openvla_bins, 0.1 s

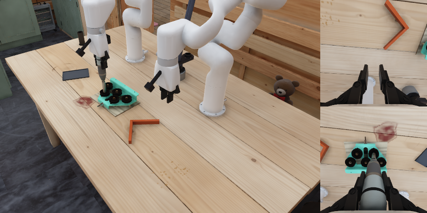R -272 -205 1230, 0 78 62, -70 -45 56, 36. L 28 -46 1063, 0 78 62, -69 -45 57, 24. Camera 810, 0 -79 -62

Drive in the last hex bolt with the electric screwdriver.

128 128 128 128 128 128 0 128 128 128 128 128 128 70
